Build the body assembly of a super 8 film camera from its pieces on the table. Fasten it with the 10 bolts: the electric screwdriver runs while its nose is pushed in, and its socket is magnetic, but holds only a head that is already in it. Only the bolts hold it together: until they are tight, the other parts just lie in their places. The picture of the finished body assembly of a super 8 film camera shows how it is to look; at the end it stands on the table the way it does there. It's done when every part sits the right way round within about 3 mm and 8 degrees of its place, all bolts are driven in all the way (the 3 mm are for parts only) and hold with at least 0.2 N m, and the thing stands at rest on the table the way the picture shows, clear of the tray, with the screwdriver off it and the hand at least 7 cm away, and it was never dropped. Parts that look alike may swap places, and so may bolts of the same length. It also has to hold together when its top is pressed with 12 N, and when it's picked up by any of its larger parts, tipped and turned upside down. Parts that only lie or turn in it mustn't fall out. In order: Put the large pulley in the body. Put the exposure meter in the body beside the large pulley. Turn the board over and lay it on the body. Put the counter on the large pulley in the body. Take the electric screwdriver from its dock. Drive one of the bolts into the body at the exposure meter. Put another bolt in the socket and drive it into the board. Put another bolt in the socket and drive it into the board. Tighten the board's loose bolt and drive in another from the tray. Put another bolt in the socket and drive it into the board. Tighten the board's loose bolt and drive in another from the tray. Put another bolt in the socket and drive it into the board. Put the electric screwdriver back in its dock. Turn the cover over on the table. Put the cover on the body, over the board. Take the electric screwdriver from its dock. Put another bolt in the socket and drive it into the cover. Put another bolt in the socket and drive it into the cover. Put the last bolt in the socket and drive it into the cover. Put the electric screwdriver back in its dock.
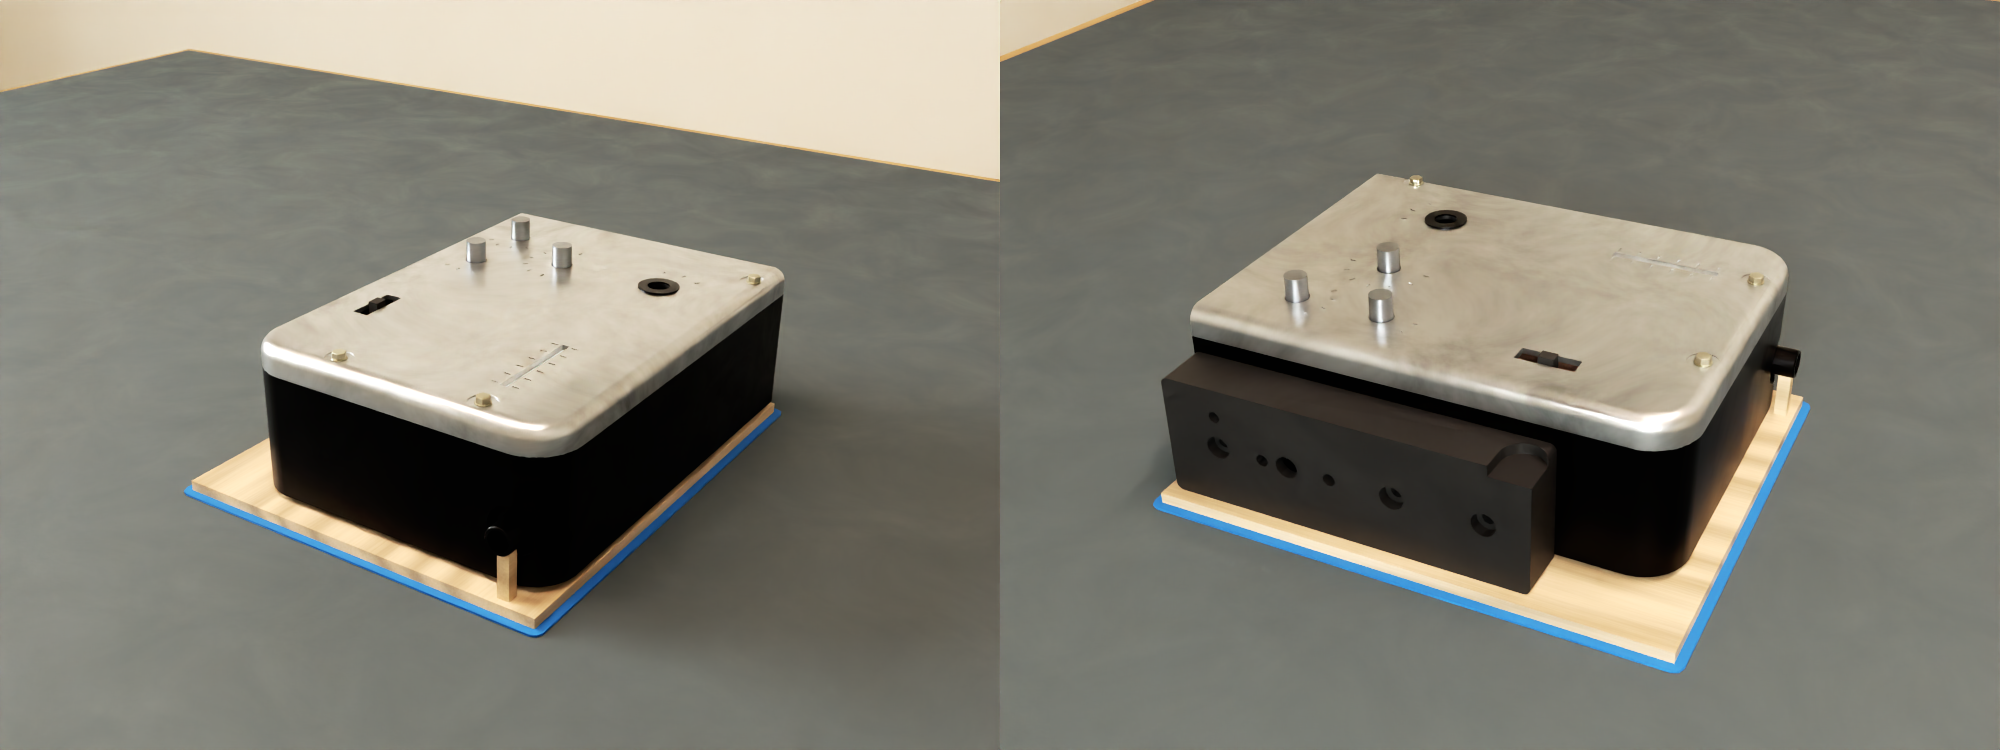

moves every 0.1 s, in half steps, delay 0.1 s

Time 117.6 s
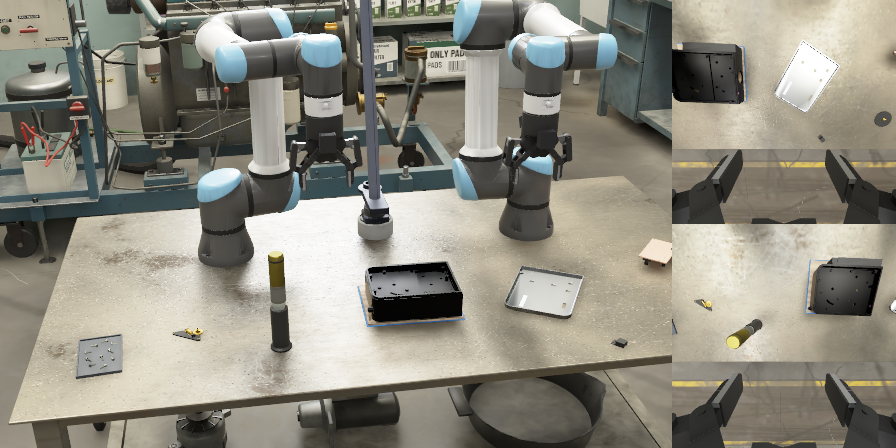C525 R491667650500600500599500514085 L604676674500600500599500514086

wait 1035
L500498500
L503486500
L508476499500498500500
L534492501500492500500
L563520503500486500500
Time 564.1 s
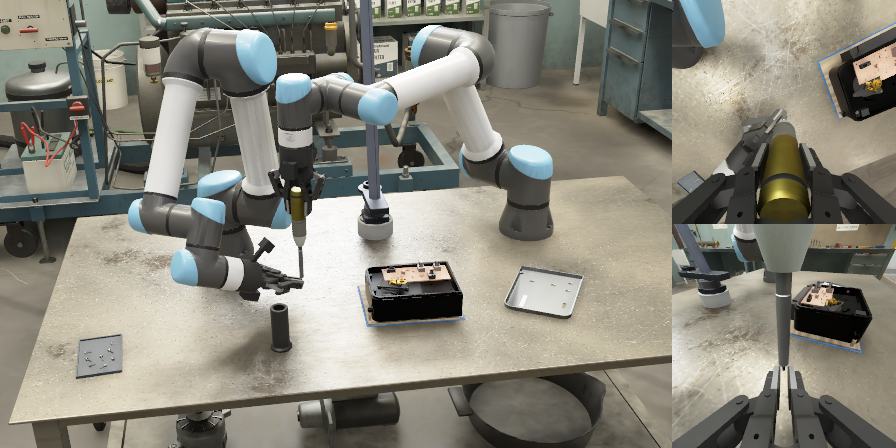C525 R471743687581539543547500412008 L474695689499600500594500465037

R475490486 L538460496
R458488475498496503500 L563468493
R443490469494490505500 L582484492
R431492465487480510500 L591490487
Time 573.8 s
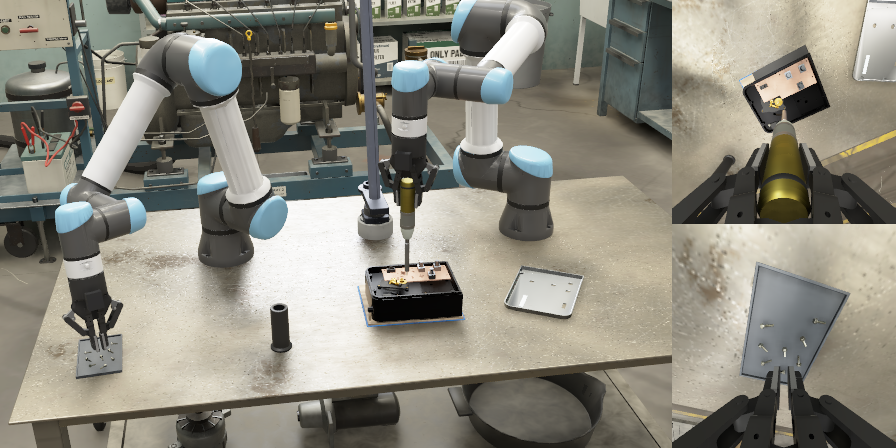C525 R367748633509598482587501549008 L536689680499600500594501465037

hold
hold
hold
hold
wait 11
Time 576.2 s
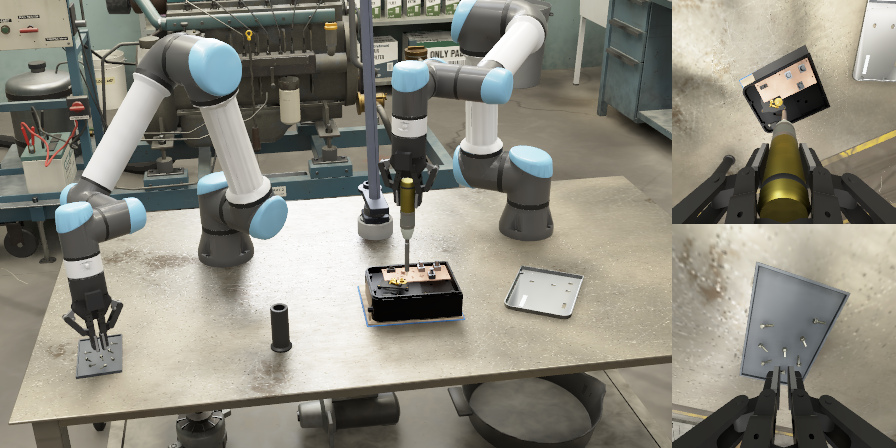C525 R367748633509598482587501549008 L536689680499600500594501465037

hold
hold
hold
hold
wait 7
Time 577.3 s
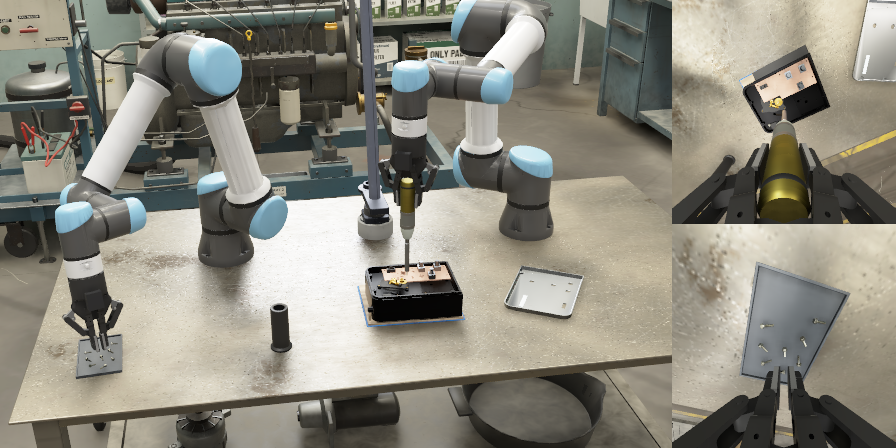C525 R367748633509598482587501549008 L536689680499600500594501465037

hold
hold
hold
hold
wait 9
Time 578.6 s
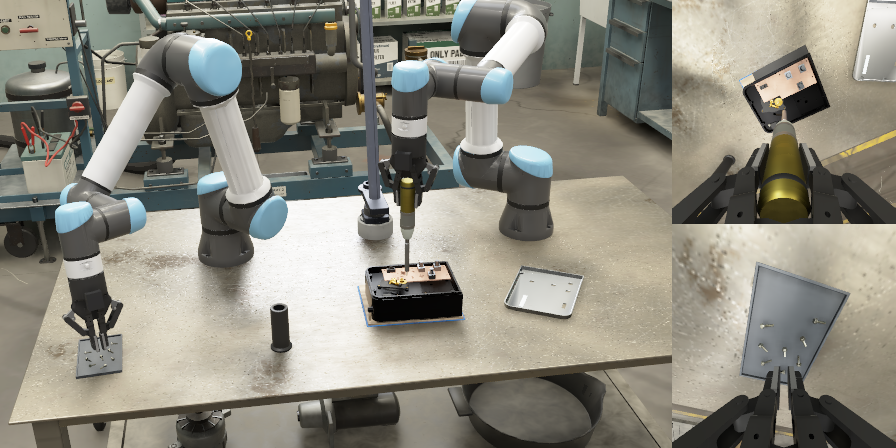C525 R367748633509598482587501549008 L536689680499600500594501465037

hold
hold
hold
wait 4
R500506500 L500504500
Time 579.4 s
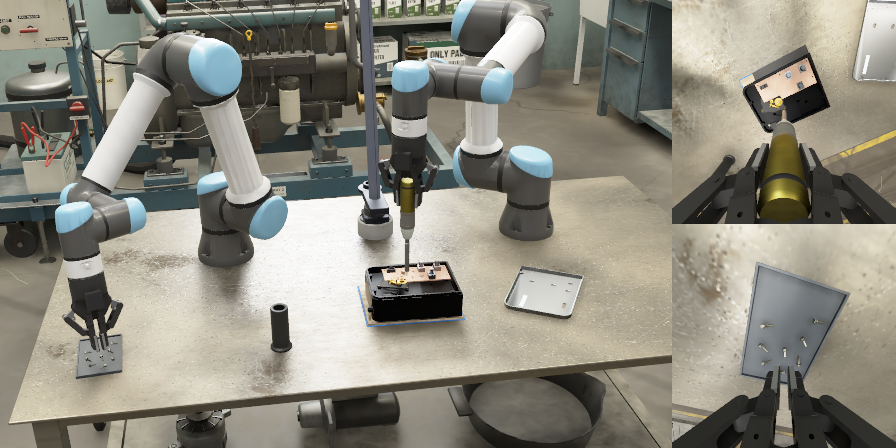C525 R367748633509598482587501549008 L536689680499600500594501465037

R500516500500502500500 L501514498
R500526500 L500522500
R500528500500502500500 L500526500
R500522500 L499524502
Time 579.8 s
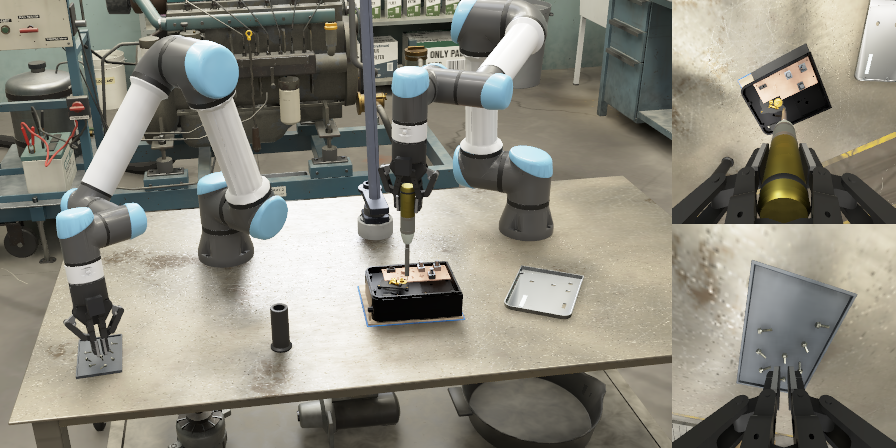C525 R367752633509598482588501548008 L536693680499600500594501465037

R502514501 L499516502
R502506501 L500508500
R500504500 L501504498
R501502498 L500502500
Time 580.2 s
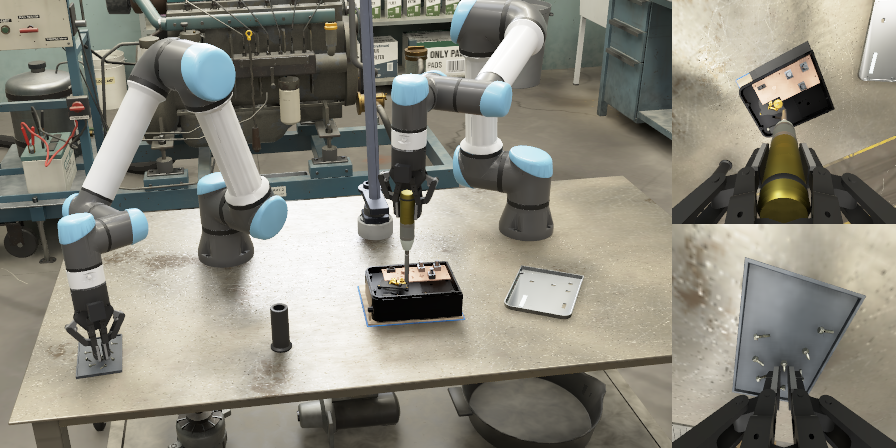C525 R367755633509598481588501547008 L536696679499600500594501465037

R501502498500500500492
L500500500
L503500500
L501500498
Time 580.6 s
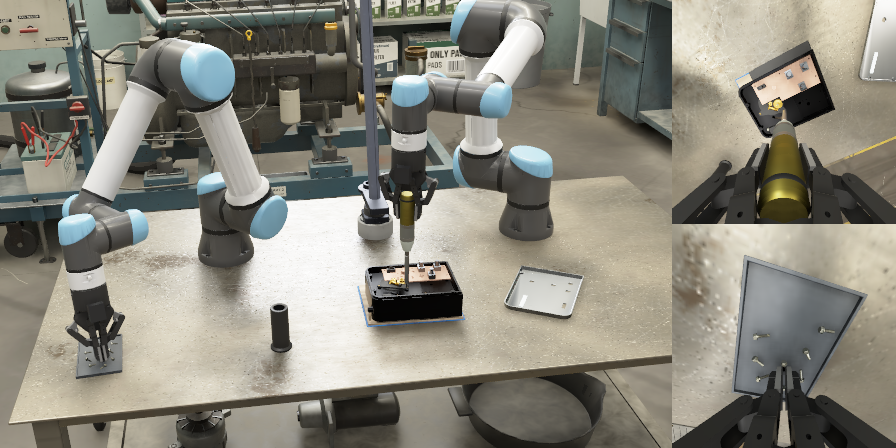C525 R367755633509598482588501547002 L536697680499600500594501465037

hold
L497498500
hold
L499498502
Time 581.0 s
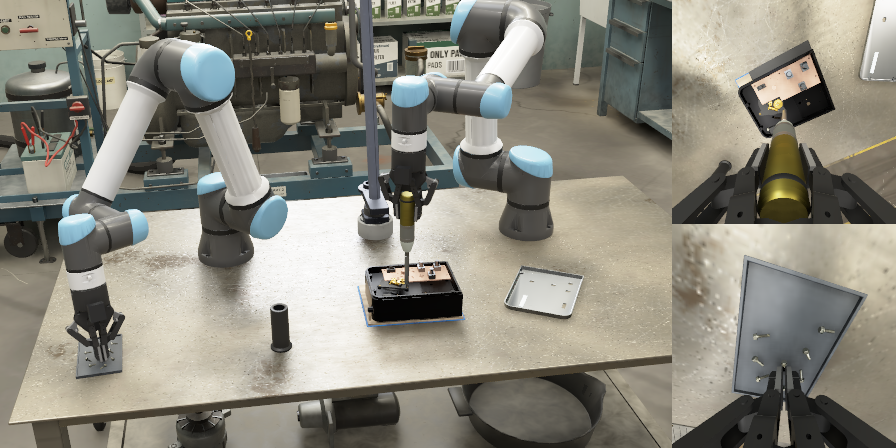C525 R367755633509598482588501547002 L535697679499600500594501465037

L500500503
L503500502
hold
hold
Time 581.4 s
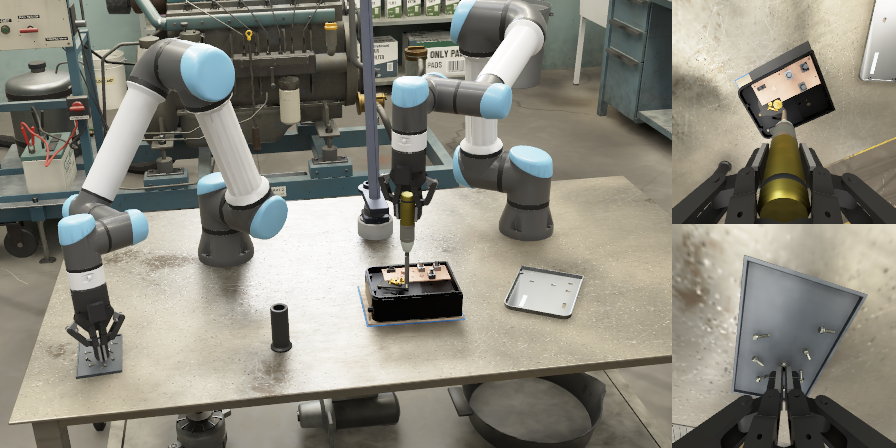C525 R367755633509598481588501547002 L536697680499600500594501465037

L498498499
hold
hold
hold
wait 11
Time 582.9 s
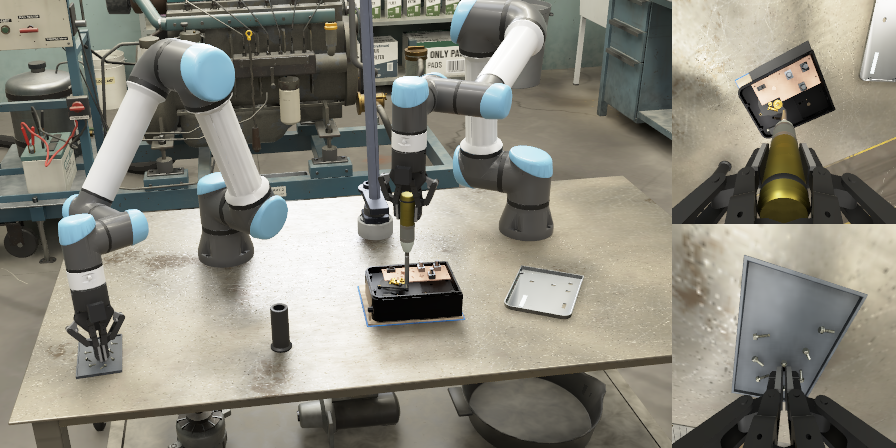C525 R367755633509598482588501548002 L536697680499600500594501465037

hold
hold
hold
hold
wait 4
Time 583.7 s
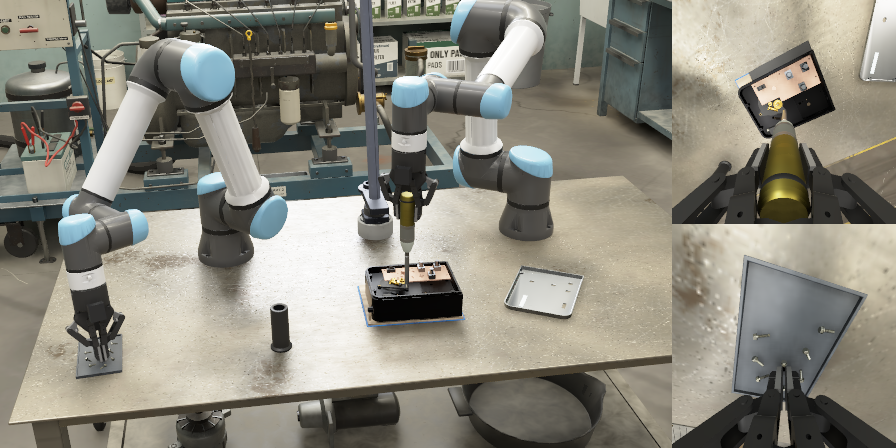C525 R367755633509598482588501548002 L536697680499600500594501465037

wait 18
L500500500
L500502500
L502502501
L503502500
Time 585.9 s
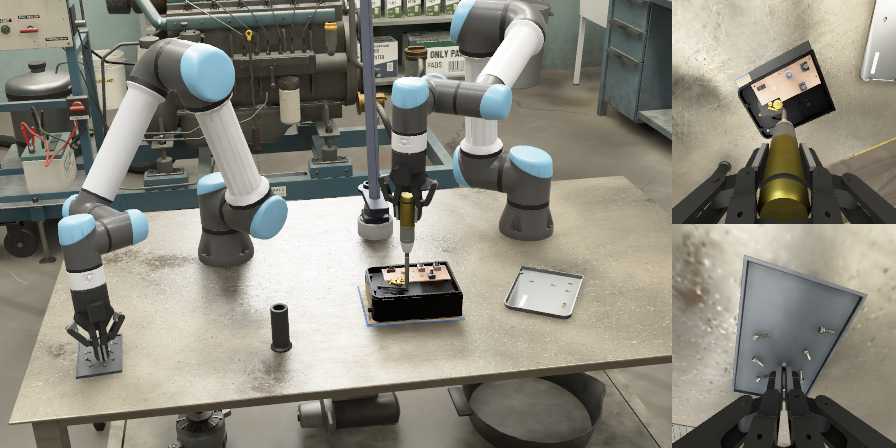C525 R367755633509598482588501548002 L536698680499600500594501465037

hold
L498500499
hold
L500500500
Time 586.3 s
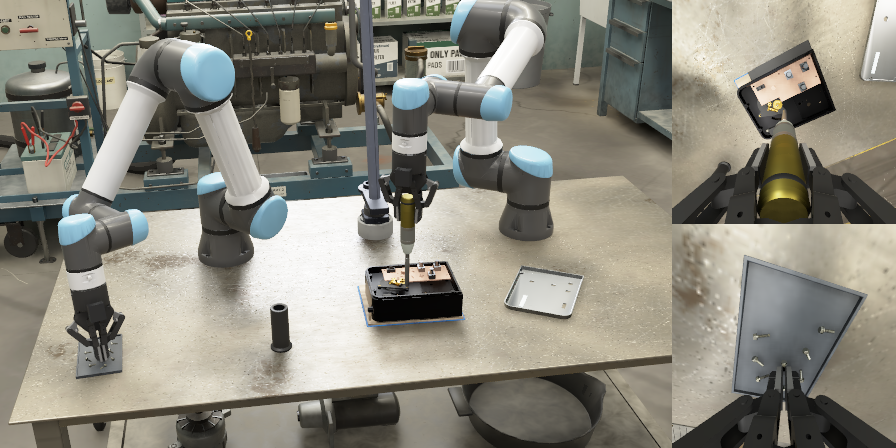C525 R367755633509598482588501547002 L536698680499600500594501465037

hold
hold
L498498499
L497498500
L499498502
